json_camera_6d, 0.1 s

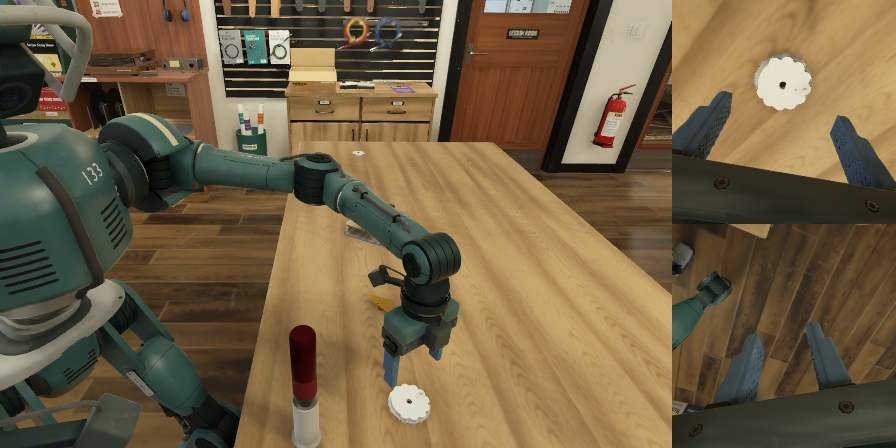R -208 244 257, -1 87 50, 57 42 -71, 38. L 126 226 620, -1 86 50, 84 -26 47, 86. Base. Camera 605, 1 -87 -50
{"right": {"position": [-0.208, 0.244, 0.257], "rotation": [0.821, -0.275, 0.500, 0.570, 0.419, -0.707], "gripper": 0.038}, "left": {"position": [0.126, 0.226, 0.620], "rotation": [-0.538, -0.427, 0.727, 0.843, -0.265, 0.468], "gripper": 0.086}, "base": [0.000, 0.000, 0.000]}

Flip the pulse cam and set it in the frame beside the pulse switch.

{"right": {"position": [-0.207, 0.243, 0.257], "rotation": [0.821, -0.275, 0.500, 0.570, 0.419, -0.706], "gripper": 0.038}, "left": {"position": [0.127, 0.245, 0.630], "rotation": [-0.538, -0.426, 0.727, 0.843, -0.266, 0.468], "gripper": 0.086}, "base": [0.000, 0.000, 0.000]}
